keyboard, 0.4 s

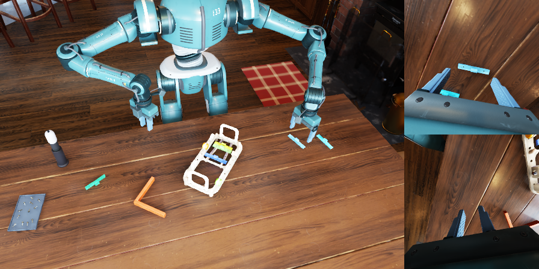R -206 922 930, 0 100 0, 78 0 -63, 31. L 461 1005 984, 0 100 0, -56 0 83, 93. Base. Camera 1074, 2 72 69, 100 -2 0

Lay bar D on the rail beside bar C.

L> a1 f9 w2 x54
